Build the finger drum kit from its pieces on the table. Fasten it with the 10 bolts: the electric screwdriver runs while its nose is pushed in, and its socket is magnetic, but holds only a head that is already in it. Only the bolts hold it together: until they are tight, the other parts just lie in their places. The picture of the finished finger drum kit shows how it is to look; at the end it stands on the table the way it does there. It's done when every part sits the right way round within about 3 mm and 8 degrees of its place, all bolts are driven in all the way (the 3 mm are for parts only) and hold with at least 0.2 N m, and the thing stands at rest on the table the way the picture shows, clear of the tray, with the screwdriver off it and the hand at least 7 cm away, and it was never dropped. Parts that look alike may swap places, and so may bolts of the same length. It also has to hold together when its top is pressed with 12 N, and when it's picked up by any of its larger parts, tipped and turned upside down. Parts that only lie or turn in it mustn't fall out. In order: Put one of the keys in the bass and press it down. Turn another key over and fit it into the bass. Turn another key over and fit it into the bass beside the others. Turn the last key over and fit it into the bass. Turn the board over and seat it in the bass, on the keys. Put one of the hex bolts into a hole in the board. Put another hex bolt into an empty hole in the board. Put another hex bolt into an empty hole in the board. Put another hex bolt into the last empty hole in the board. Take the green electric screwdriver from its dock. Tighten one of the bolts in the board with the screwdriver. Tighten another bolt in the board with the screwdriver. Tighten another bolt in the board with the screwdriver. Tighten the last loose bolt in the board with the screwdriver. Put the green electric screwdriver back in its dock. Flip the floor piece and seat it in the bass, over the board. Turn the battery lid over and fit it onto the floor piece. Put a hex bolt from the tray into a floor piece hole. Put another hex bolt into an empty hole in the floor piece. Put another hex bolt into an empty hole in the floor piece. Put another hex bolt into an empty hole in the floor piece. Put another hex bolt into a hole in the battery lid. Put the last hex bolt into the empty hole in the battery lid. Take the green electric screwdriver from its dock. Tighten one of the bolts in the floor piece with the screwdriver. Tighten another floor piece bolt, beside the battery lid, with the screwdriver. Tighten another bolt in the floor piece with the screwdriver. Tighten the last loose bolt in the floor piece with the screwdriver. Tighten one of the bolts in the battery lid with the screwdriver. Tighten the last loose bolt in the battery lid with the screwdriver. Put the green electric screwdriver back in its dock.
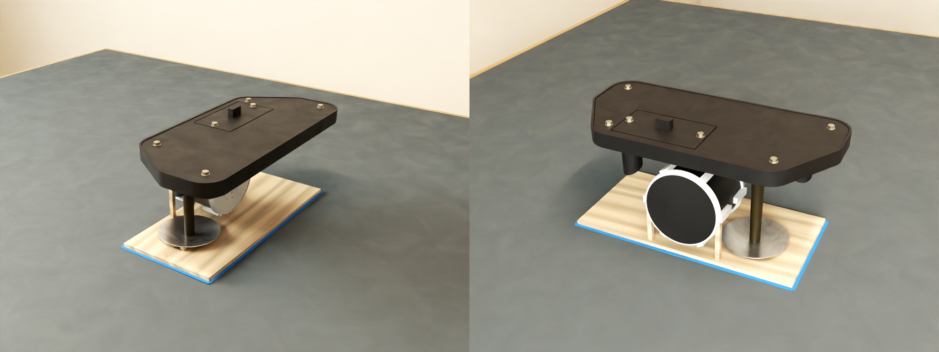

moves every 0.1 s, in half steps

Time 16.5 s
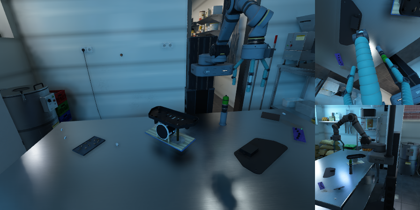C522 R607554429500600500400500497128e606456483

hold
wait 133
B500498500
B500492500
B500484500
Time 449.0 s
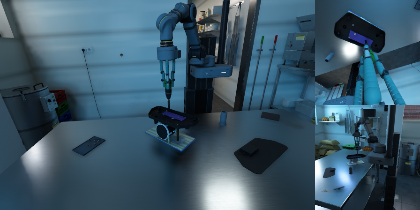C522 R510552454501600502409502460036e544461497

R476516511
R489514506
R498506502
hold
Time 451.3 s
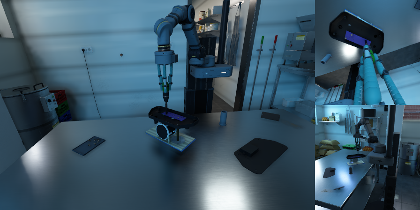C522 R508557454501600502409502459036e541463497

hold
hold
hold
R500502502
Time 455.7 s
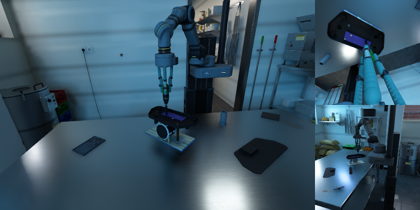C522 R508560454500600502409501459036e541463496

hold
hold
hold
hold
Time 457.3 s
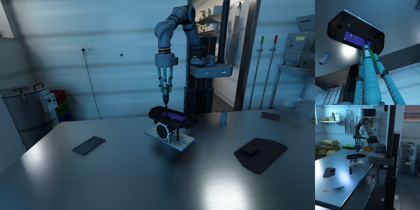C522 R508560454500600502409501459036e541463495

hold
hold
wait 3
R502506502
R502490502
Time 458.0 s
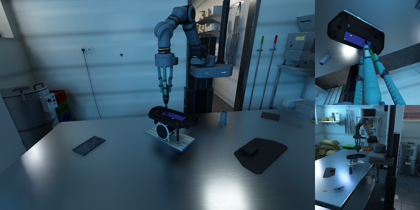C522 R508560454501600502409501459036e541463495

R504474501
R511464494
R519456482
R539470462
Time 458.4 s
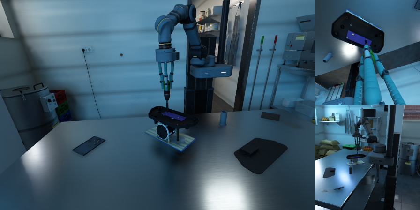C522 R510553453501600503409502459036e544462495

R553486447
R557500446
R547506456
R529512472
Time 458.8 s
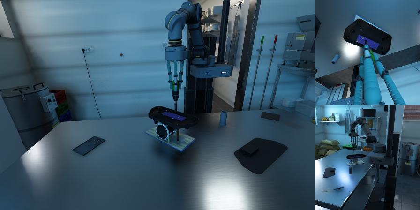C522 R521552442501600504409502459036e550464489

R516516487
R505512495
hold
hold
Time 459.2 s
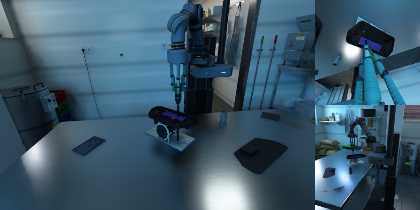C522 R523555440501600503409502459036e550464487

hold
R500498502
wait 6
R500500500
R500502500
R500506500
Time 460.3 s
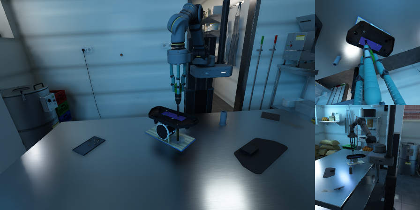C522 R523555440501600503409502459036e550464487

R500506500
R500506500
R500506500
R500506500
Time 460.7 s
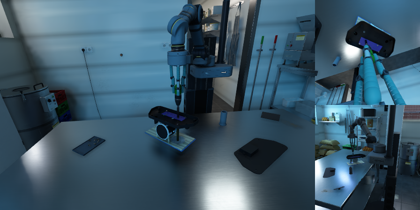C522 R523557440501600503409502459036e550465486

R500498500
hold
hold
hold
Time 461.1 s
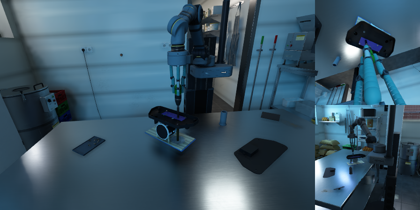C522 R523557440501600503409502459036e550465486

hold
hold
hold
hold
R500502500
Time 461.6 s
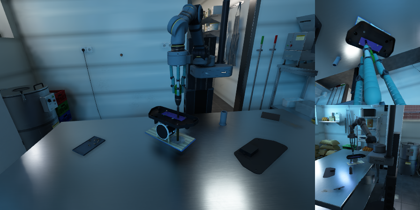C522 R523557440501600503409502459036e550465486

R500506500
R500510500
hold
hold
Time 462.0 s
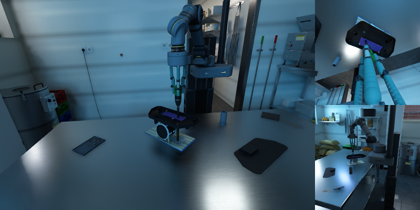C522 R523558440501600503409502459036e550465486

R500506502
R498508502
hold
R496508499
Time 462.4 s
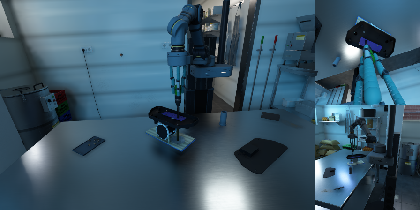C522 R523558440501600502409502459036e550465486

R497510496
hold
R501508496
R502508498
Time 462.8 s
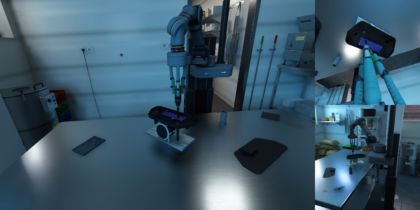C522 R523558440501600503409503460036e550466486

R504508499
R502508502
R500510502
hold
